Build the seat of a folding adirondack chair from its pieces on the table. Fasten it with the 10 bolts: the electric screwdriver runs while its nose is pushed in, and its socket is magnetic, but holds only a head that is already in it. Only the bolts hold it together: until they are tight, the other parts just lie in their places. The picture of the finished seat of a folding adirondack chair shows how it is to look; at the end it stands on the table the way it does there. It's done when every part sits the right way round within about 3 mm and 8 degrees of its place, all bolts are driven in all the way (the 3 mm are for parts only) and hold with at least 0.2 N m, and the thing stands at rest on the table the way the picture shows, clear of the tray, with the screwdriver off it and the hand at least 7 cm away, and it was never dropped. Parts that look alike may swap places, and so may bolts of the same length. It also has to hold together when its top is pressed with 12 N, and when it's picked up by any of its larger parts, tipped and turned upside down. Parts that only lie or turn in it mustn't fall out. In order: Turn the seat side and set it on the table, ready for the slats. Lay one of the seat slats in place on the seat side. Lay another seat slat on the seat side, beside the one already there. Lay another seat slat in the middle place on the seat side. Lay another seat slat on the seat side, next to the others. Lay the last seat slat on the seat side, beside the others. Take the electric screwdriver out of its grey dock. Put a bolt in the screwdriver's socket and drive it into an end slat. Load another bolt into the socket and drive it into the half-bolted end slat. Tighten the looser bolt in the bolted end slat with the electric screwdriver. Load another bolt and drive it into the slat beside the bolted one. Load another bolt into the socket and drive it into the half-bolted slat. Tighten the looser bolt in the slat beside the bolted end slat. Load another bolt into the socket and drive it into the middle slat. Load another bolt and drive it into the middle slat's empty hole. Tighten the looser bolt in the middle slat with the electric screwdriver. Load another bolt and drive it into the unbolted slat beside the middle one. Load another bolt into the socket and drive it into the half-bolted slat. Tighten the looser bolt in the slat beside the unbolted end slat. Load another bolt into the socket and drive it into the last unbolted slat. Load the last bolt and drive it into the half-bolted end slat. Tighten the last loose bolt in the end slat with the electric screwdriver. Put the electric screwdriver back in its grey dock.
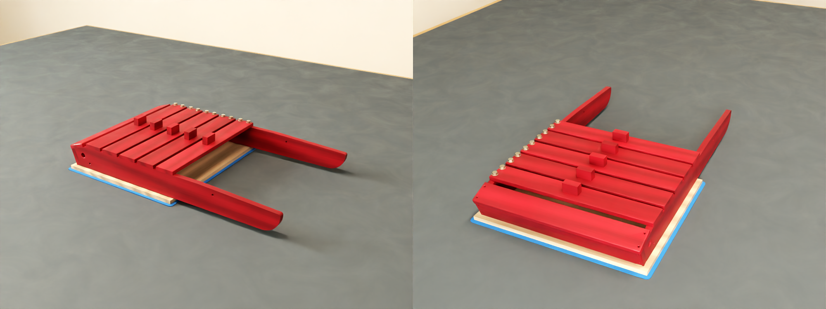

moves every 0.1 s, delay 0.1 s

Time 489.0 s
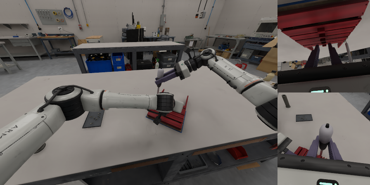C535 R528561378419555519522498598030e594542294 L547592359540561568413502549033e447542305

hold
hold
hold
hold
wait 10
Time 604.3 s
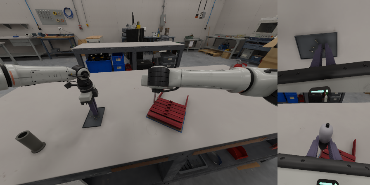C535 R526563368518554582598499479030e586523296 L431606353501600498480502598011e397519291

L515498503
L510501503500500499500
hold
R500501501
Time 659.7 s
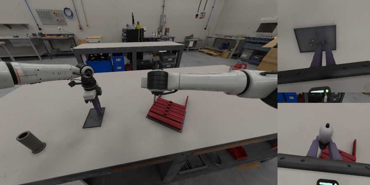C535 R526565369519554582598498479030e586525297 L436605354503600498480502598011e399519292

R498502501 L499506500
R499502502 L500506500
R501502502 L500505501
R503501501 L500503500500500500503
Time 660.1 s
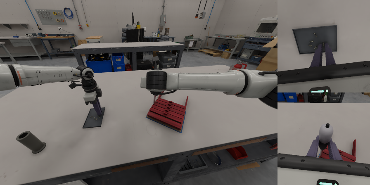C535 R526565369520554582598497478030e585525297 L436607354503600498480502598011e399520293

R503501499 L500501500
L500501500500500500496
R500502500
R499503501 L500501500500500500486
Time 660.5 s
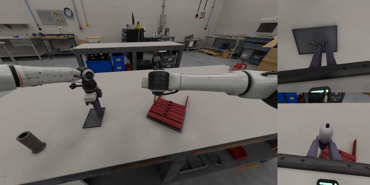C535 R526565368518554582598499479030e587525296 L436608354503600499480502598014e399520293

R499505501 L500501500
R499507500
hold
hold
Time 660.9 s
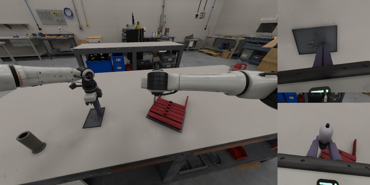C535 R526566369519554582598499478030e586525297 L436608354503600499480502598002e399520293

R500505501
hold
hold
hold
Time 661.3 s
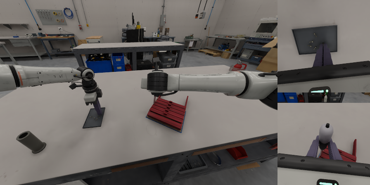C535 R526566369519554582598498479030e586525297 L436608354503600499480502598002e399520293

hold
hold
hold
hold
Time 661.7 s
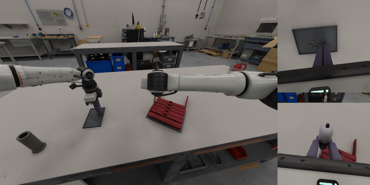C535 R526566369519554582598498479030e586525297 L436608354503600499480502598002e399520293

hold
hold
hold
hold
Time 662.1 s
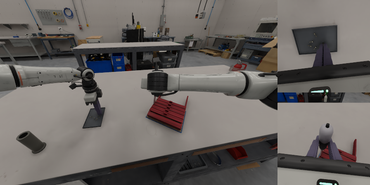C535 R526566369519554582598498479030e586525297 L436608354503600499480502598002e399520293

hold
hold
hold
hold
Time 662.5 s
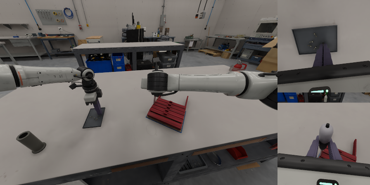C535 R526566369519554582598498479030e586525297 L436608354502600499480502598002e399520293

hold
hold
R500503501
R500501501
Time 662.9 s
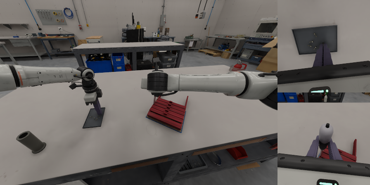C535 R526566369519554582598498479030e586525297 L436608354502600499480502598002e399520293

R500500500
R500499500
hold
hold
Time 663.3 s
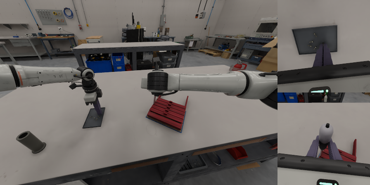C535 R526566369519554582598499479030e586525297 L436608354502600498480502598002e399520293

hold
hold
hold
hold
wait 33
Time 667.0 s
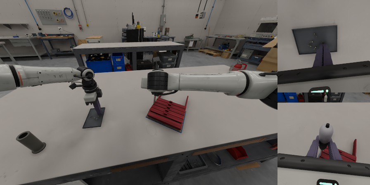C535 R526566369519554582598499479030e586525297 L436608354502600498480502598002e399520293

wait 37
R499500500 L500500500
R498501501499500498500 L500494500500501499500
R496501503497500496500 L501487500500504498500
R494502505495500494500 L502480501501509497500
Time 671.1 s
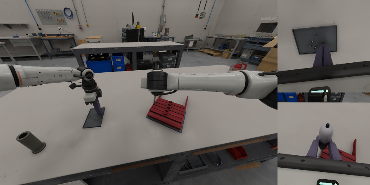C535 R526566369520554582598497479030e585525297 L436607354503600498481502598002e399520292

R492504507493500492500 L504477501501515494500
R491505508492500491500 L508478502502523491500
R490506509492499490500 L511482503503529488500
R490507509492499490500 L514486503504530487500
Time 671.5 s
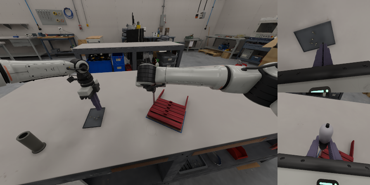C535 R522566372527560576596484479030e575523299 L438598355512599499504500600002e396519290

R490507509492500490500 L515490503506531487500
R491507508492500491500 L516492504508531487500
R492507507493499492500 L517494504510530487500
R494507505494499494500 L517495504512530487500
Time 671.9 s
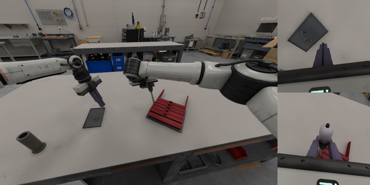C535 R517568376537564567592466482030e561522301 L445593357530595498548487587002e393523289

R496505503496500496500 L517497504513529487500
R498501502 L517498504514528487500
R499496502 L518498504515528487500
R499489502 L517498504517527487500
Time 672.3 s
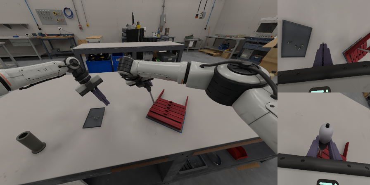C535 R515569378541565564590458485030e553523300 L453591359547588498575461553002e392530289

R497481501501500501500 L516499503518526486500
R494475499503500502500 L516499503519525486500
R491471498506500505500 L517499504521524487500
R487470494508500508500 L517499504522523487500
